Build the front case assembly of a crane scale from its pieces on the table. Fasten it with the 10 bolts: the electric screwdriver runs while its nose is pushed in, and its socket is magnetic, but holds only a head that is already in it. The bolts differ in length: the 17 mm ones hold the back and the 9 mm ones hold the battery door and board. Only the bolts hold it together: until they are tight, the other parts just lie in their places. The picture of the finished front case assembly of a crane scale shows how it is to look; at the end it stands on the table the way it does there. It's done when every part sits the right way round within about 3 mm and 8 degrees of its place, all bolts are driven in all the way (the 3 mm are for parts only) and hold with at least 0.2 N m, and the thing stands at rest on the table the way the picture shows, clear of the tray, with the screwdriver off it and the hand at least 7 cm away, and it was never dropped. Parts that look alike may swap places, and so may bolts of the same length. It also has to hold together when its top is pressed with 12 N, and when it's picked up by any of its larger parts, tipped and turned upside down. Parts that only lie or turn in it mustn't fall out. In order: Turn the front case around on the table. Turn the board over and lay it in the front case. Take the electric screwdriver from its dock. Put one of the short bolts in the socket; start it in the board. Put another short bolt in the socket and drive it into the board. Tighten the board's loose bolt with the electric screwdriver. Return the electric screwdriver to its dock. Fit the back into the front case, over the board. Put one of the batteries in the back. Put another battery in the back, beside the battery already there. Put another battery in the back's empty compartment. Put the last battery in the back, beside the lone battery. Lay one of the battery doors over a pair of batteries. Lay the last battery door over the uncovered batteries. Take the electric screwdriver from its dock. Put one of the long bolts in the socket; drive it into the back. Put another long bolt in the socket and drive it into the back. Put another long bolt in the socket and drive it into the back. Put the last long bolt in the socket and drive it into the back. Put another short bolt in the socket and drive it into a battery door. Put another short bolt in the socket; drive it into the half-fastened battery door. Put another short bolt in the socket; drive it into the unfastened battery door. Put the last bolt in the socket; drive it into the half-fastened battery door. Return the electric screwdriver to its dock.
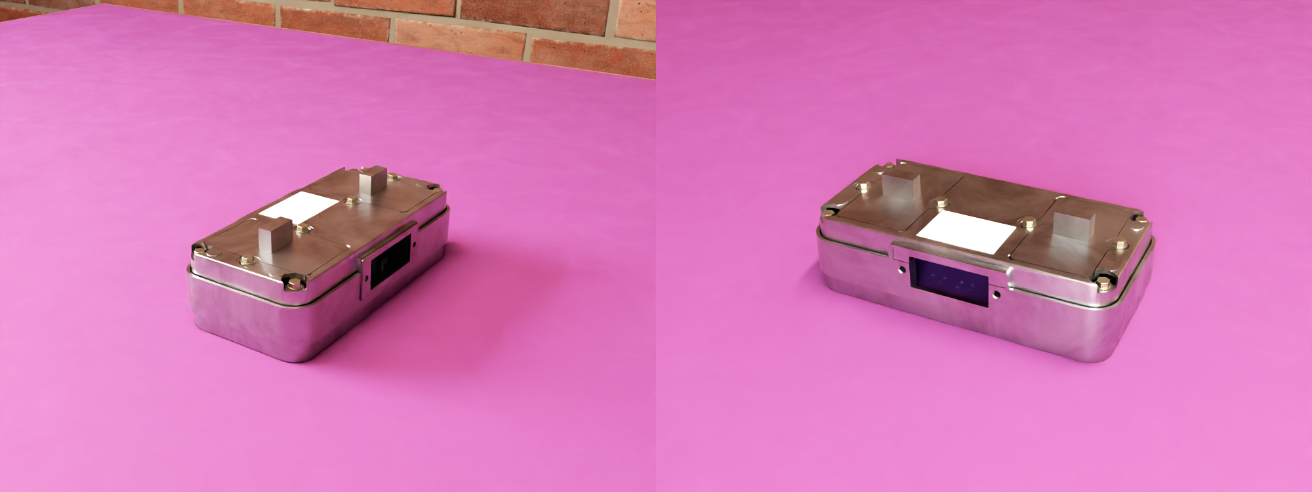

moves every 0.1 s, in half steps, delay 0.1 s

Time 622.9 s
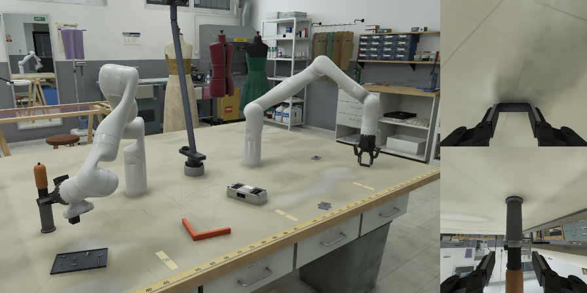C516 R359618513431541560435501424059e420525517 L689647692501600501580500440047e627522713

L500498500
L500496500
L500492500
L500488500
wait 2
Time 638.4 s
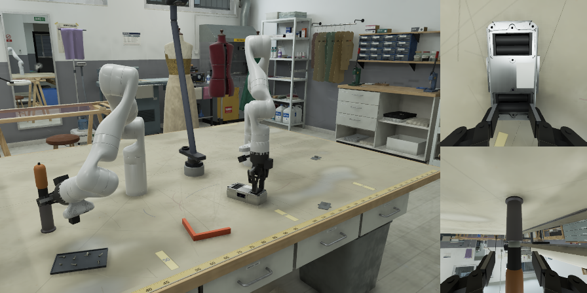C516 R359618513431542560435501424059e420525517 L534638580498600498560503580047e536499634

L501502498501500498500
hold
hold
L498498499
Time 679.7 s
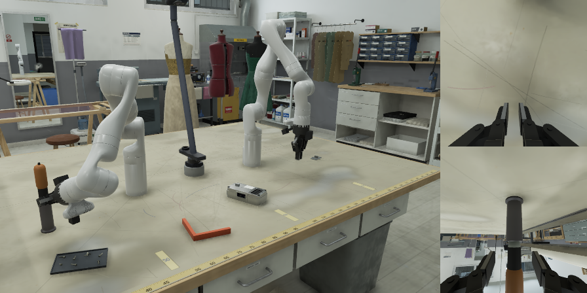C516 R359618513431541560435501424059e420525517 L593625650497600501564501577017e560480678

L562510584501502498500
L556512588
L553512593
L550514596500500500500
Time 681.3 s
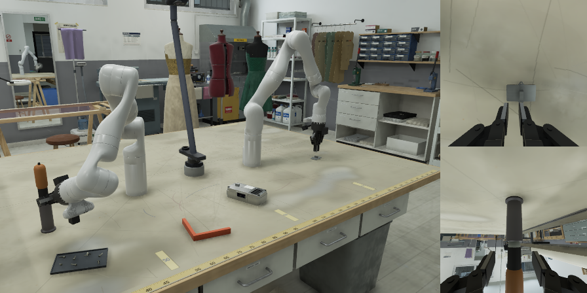C516 R359618513431541560435501424059e420525517 L633639727498600500567501574017e595492711

L509520514
L502510505
hold
hold
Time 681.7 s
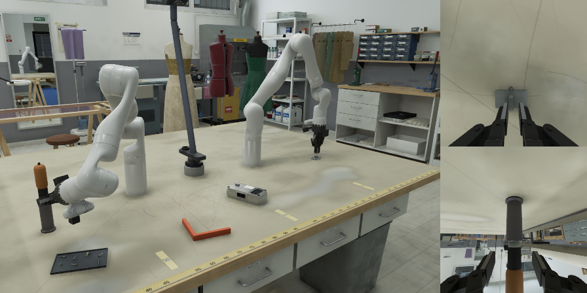C516 R359618513431541560435501424059e420525517 L634642729499600500567501574016e598494712

hold
hold
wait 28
L499506497
L496518495
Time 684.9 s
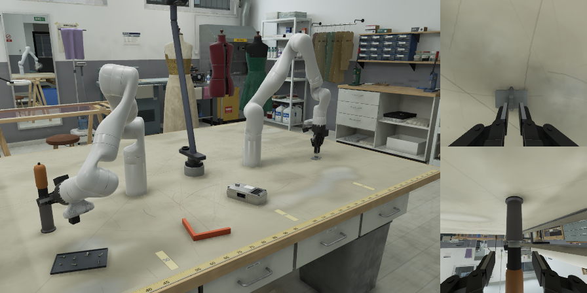C516 R359618513431541560435501424059e420525517 L634642729499600500567500574017e598494712

L494526495
L496524498
L500518500
L500514500
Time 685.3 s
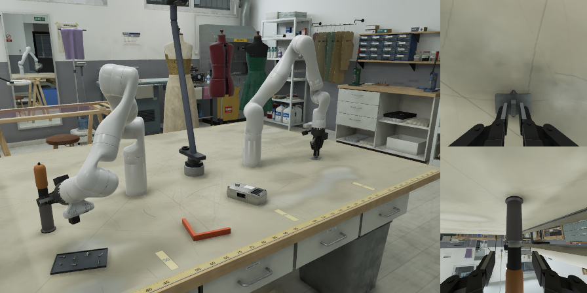C516 R359618513431541560435501424059e420525517 L633647728499600500567501574017e602496713

L501510498
L500508500
L500506500
hold
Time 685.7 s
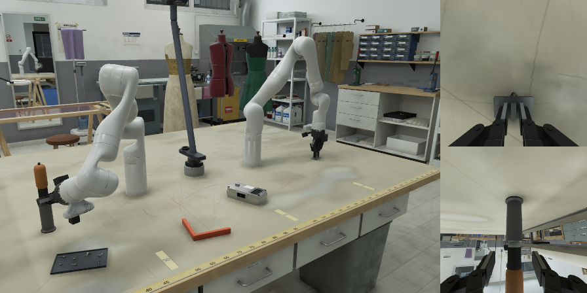C516 R359618513431541560435501424059e420525517 L633649728499600500567501574017e603497713

hold
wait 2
Le499500511
hold
hold
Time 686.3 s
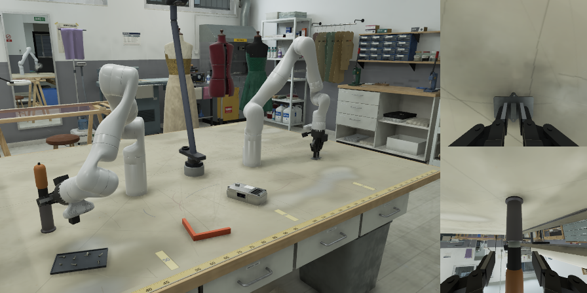C516 R359618513431541560435501424059e420525517 L633649728499600500567501574017e603497715

L500502500500500500483
hold
hold
hold
hold
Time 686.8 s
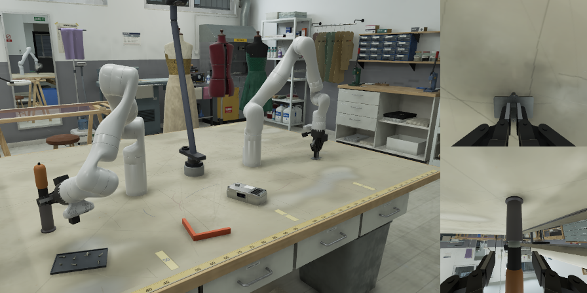C516 R359618513431541560435501424059e420525517 L633648728499600500567501574007e602497715

L500500500
L500498500
L500494500
L502488501
L502490501
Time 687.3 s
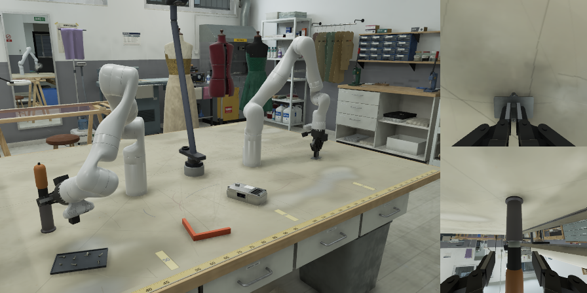C516 R359618513431541560435501424059e420525517 L634647728499600500567501574006e602496714

hold
hold
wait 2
Le496500512
hold
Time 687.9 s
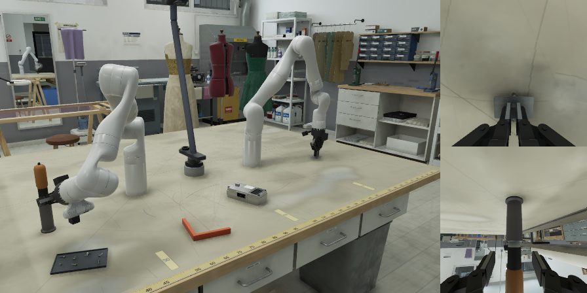C516 R359618513431541560435501424059e420525517 L634647728499600500567501574006e601496715

hold
hold
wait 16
L500490500
L500476500
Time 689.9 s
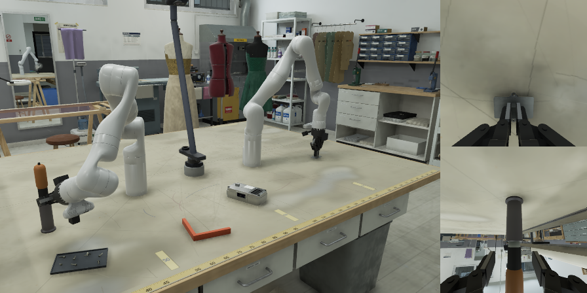C516 R359618513431541560435501424059e420525517 L634647728499600500567501574006e600496716

L496458491500506500500
L485448477500514500500
L469450455500526500500
L454464433499538502500
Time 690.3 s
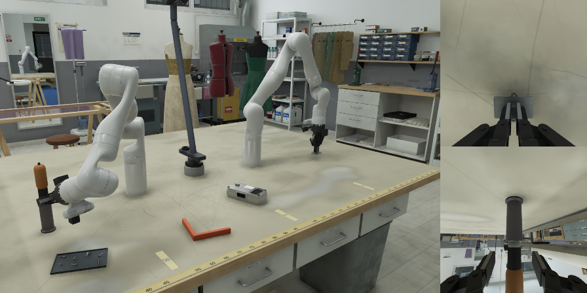C516 R359618513431542560435501424059e420525517 L631637725499600500572500569006e590489712

L447476421500546500500
L446476418500550500500
L443476419500550500500
L441476418499548502500
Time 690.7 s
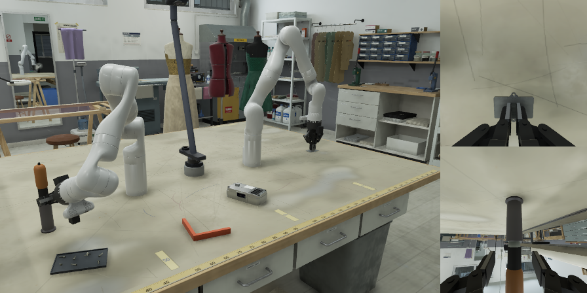C516 R359618513431542560435501424059e420525517 L620631708499600501591500541006e578483705

L441476418499548502500
L444476417500548500500
L444478417500548500500
L444478417499550502500
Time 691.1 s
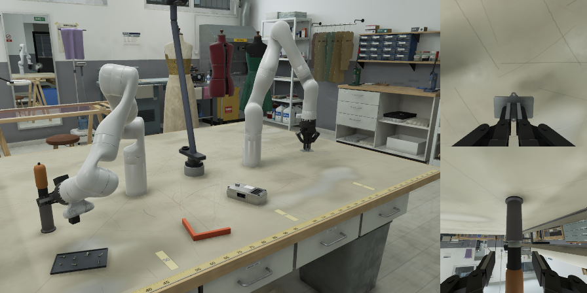C516 R359618513431542560435501424059e420525517 L607626691500600502600500505006e566479700

L444478417499550502500
L444480417499548502500
L444484417499548502500
L444488417499550502500
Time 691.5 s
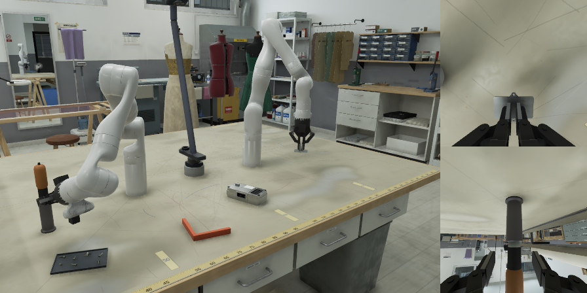C516 R359618513431542560435501424059e420525517 L595622673500600502595500469006e557477697

L445490415499550502500
L445492415499550502500
L443496414497550501500
L443498414499550502500
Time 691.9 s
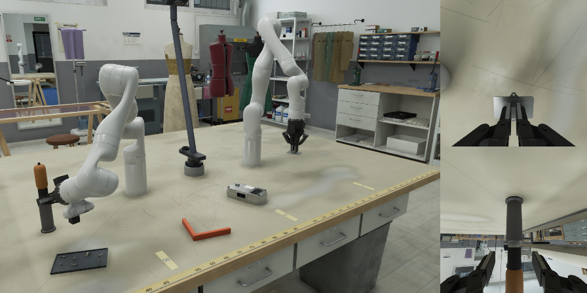C516 R359618513431542560435501424059e420525517 L583620655501600502577501436006e557477694

L441502413499550502500
L441504413499550502500
L440508415499550502500
L442510416498548499500
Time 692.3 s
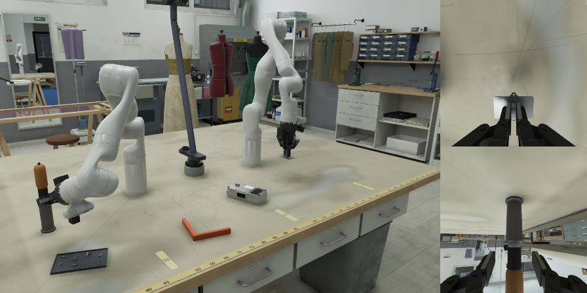C516 R359618513431542560435501424059e420525517 L571620637501600502548501412006e563479683

L444514417498548499500
L443514414499548502500
L443514414499550502500
L442516416498550499500
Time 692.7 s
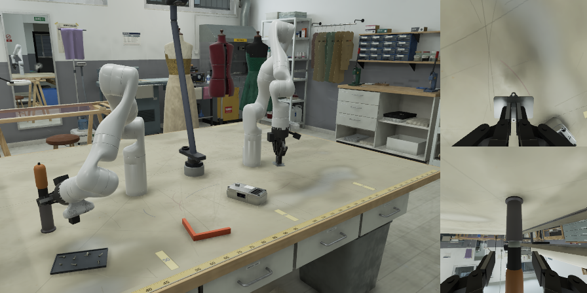C516 R359618513431542560435501424059e420525517 L559623618501600501513501401006e569485667

L442516416498548499500
L442514416500548500500
L444514417500548500500
L443514419498548499500
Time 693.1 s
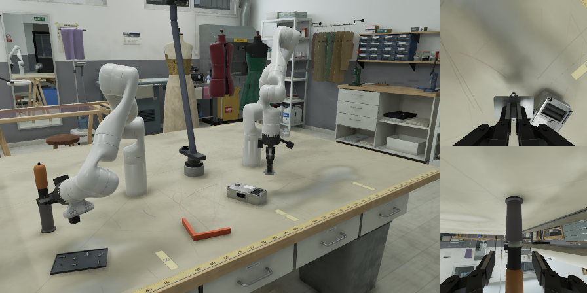C516 R359618513431542560435501424059e420525517 L547626600501600501476501403006e570493650

L446514422498546499500
L452514432500540500500
L466516449500530500500
L479518467498520499500
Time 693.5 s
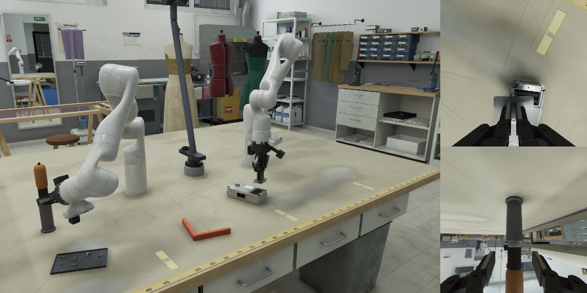C516 R359618513431542560435501424059e420525517 L536629584501600500447501415006e569503636

L489514483497510501500
L497506494
hold
hold
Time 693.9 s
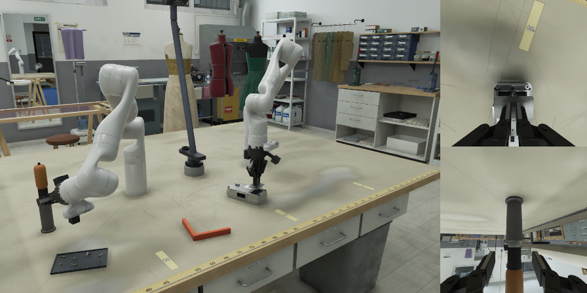C516 R359618513431542560435501424059e420525517 L534632581501600499441500419006e569504634

hold
hold
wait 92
L500500500501500498500
L500508500499500493500
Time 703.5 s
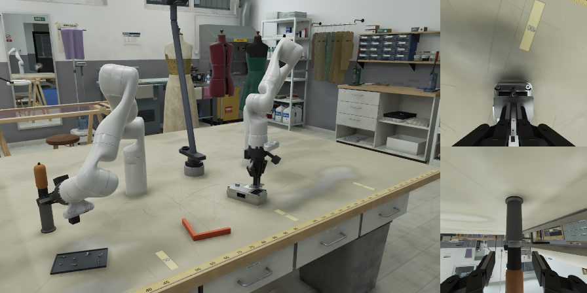C516 R359618513431541560435501424059e420525517 L534632581501600499441500419006e568504634

L502520501497502485500
L502524501496502482500
L500516500497500485500
L497510501498500490500
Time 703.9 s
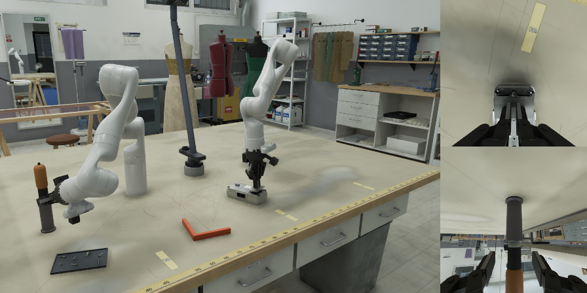C516 R359618513431542560435501424059e420525517 L534636581511599498441505420006e560504631

L497508501
hold
hold
L499500497499500497500
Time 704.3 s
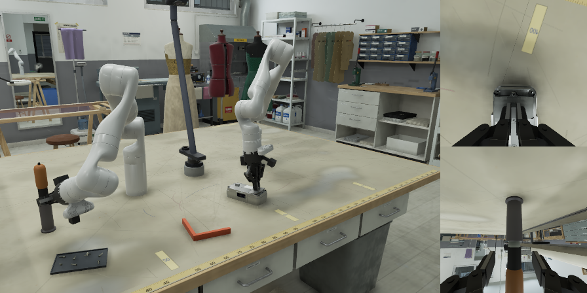C516 R359618513431542560435501424059e420525517 L534637581514599497441506420006e559505630

L499502497500500496500
L498502499496500498500
L499500502490500502500
L498500504491502504500
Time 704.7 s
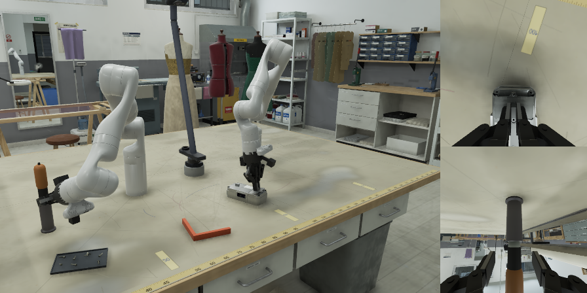C516 R359618513431541560435501424059e420525517 L534637581516599495441505419006e557503631

L496500503496502507500
L499502502503500508500
L500502500507500508500
L500504500508500511500
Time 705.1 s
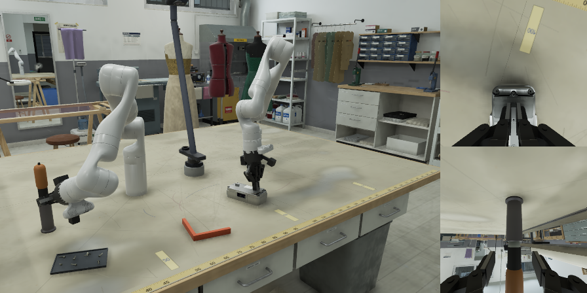C516 R359618513431541560435501424059e420525517 L533637582511599493440501420006e561504631

L500504500507500513500
L500506500507500513500
L500506500509500509500
L500506500506500505500
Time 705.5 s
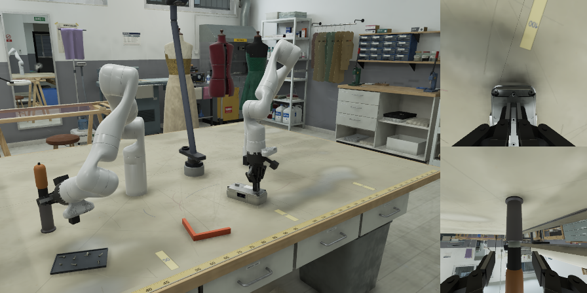C516 R359618513431541560435501424059e420525517 L534638581502600499440500420006e568507630

hold
hold
hold
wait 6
L499504502502500501514
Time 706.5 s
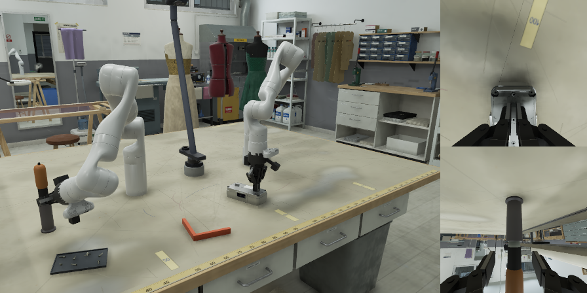C516 R359618513431541560435501424059e420525517 L534638581501600500440501420006e569508630

L499504502502500501509
hold
hold
hold
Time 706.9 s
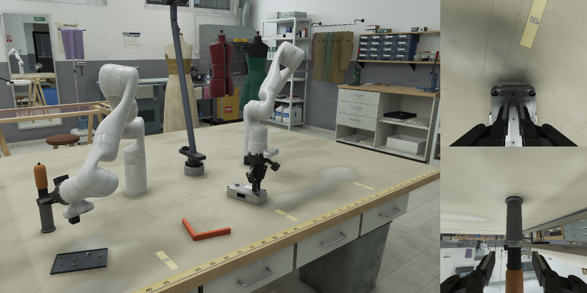C516 R359618513431541560435501424059e420525517 L533638581501600501440501420016e569508630

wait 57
L502498501
L502484501
L502464501498494499500
L507440499498484499500
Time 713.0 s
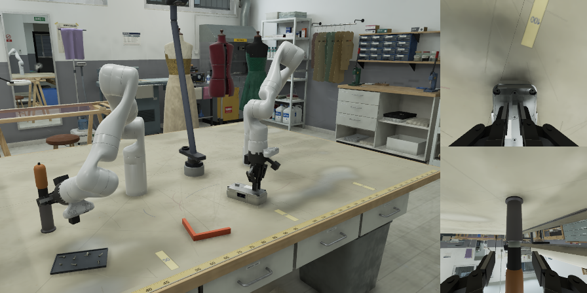C516 R359618513431541560435501424059e420525517 L534635582501600500441501419016e569506632

L515434506500468500500
L527444509500450500500
L530460516502438501500
L532468517502432501500
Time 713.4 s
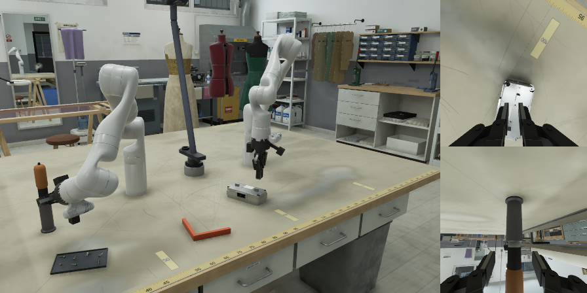C516 R359618513431541560435501424059e420525517 L537624583501600501466501406016e568500639

L530466516500432500500
L532468517501432498500
L532470517500432500500
L530470516500432500500
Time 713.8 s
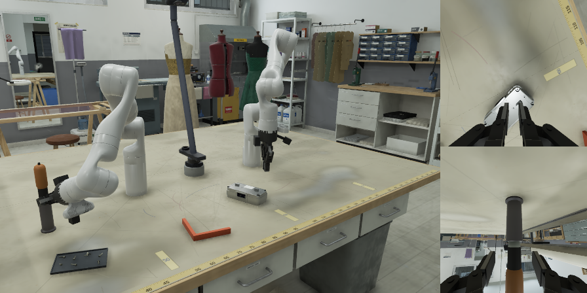C516 R359618513431541560435501424059e420525517 L544616588500600501523501403016e565492649

L533468515500432500500
L530468516500434500500
L532468517500434500500
L530468516502432501500
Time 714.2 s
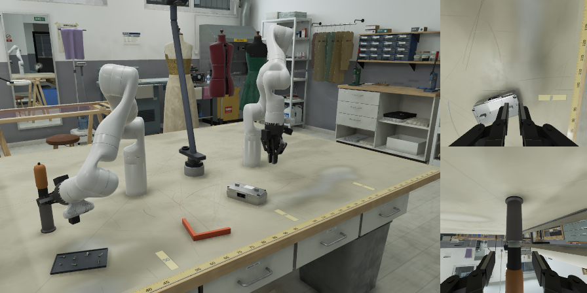C516 R359618513431541560435501424059e420525517 L551609591499600501567501426016e561487657

L530468516502432501500
L528468515501434498500
L530468516501434498540
L531468514500432500540
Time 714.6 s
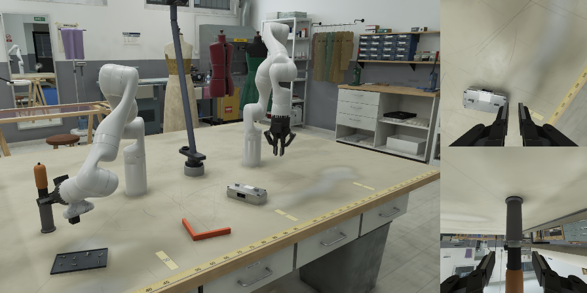C516 R359618513431541560435501424059e420525517 L557602594499600501595501468016e558484663

L531470514500432500540
L530470516500434500531
L530468516500434500500
L532468517503432499500
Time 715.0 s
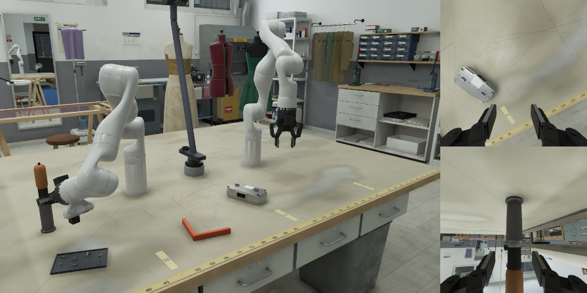C516 R359618513431541560435501424059e420525517 L564595597498600500598502519057e555481668

L530470516503434499500
L530470516500434500500
L528470515500436500500
L529470513500436500500
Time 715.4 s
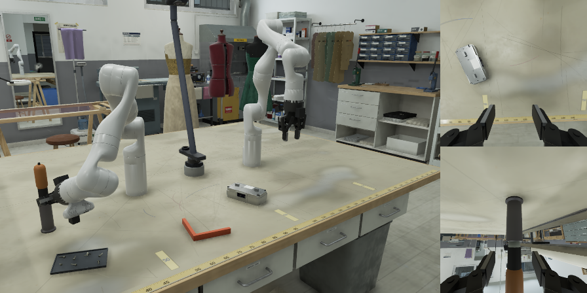C516 R359618513431541560435501424059e420525517 L570588600498600499577502564059e553480672

L528470515502436501500
L530468516502436501500
L528470515501436498500
L529470513501436498500
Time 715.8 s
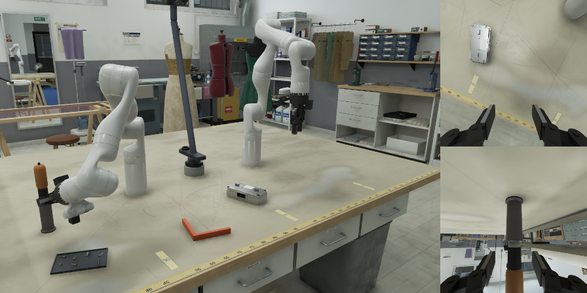C516 R359618513431541560435501424059e420525517 L577582603498600499538502593059e551479675

L529470513502436501500
L530470516502436501500
L530470516500436500500e485498499
L527470514500438500500
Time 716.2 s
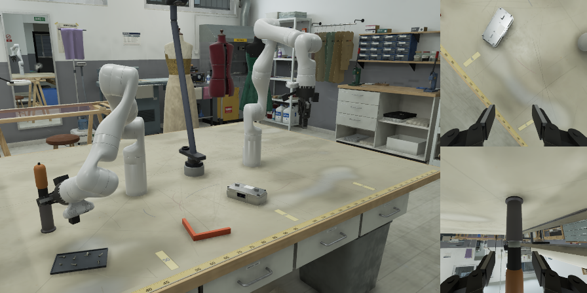C516 R359618513431542560435501424059e420525517 L583575606499600498490502600059e550479676

L526472511500442500500
L521478511502454501500
L516486508502468501500
L509494505502482501500
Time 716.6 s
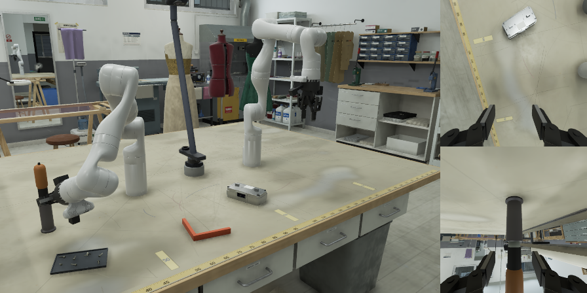C516 R359618513431542560435501424059e420525517 L588570608499600498456501590059e549479676

hold
hold
hold
hold
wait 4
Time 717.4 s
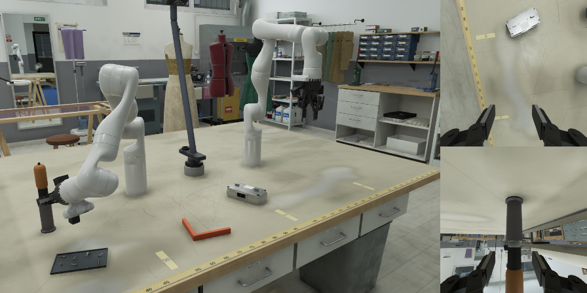C516 R359618513431541560435501424059e420525517 L589570608499600498454501589059e549479676

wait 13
R497500501
R489498508
R479498514
R471500521
R467500525
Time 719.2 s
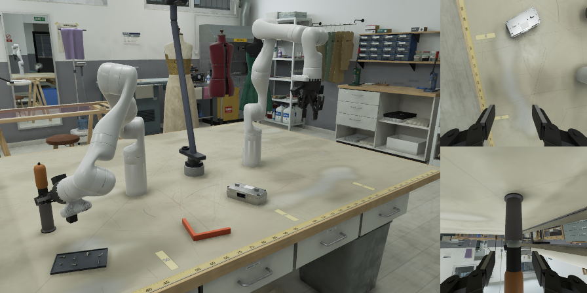C516 R355618516431541560435501424059e418523517 L589570608499600498454501589059e549479676

R466500527
R471500526
R476500521
R478498516
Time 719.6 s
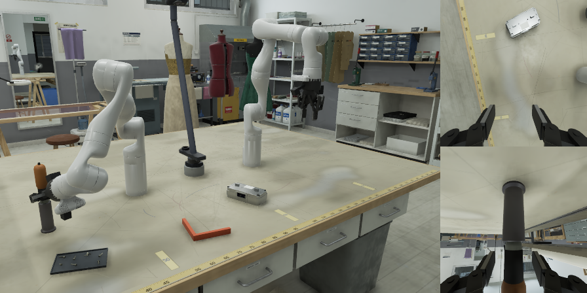C516 R348618521431541560435501424059e415521518 L589570608499600498454501589059e549479676

R488498510
hold
R500500500
hold
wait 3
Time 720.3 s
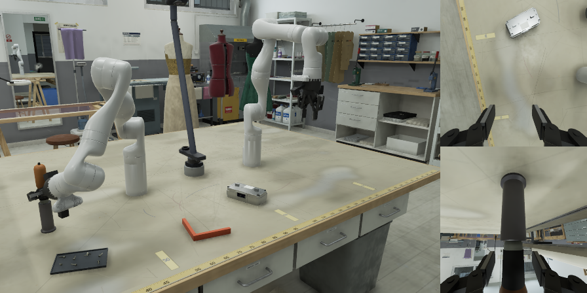C516 R347618522431541560435501424059e414520519 L589570608499600498454501589059e549479676

R500500500500500500460
R500500500500500500460
R500500500500500500460
hold
R500500500500500500477
hold
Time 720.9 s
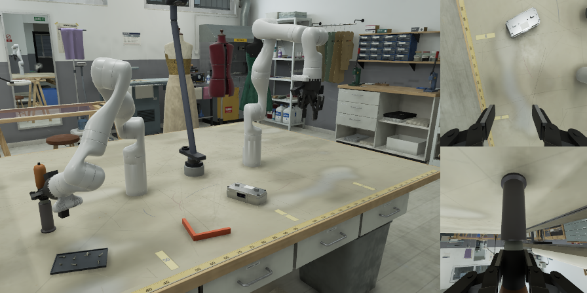C516 R347618522431541560435501424030e414520519 L589570608499600498454501589059e549479676

hold
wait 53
R500488500 L492498494500498500500
R498470499 L481496485500496500500
R498442499 L462494474500492500500
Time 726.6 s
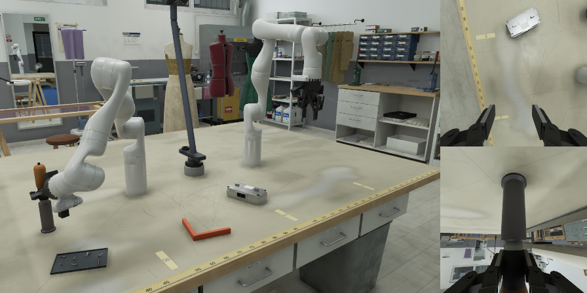C516 R347616522431541560435501424030e414518520 L587570607499600498453501588059e549479675

R501422498 L449492467501490498500
R503408499 L437490456501488498500
R505400503500502500500 L430490448500484500500
R523408516502508501500 L423490444500484500500
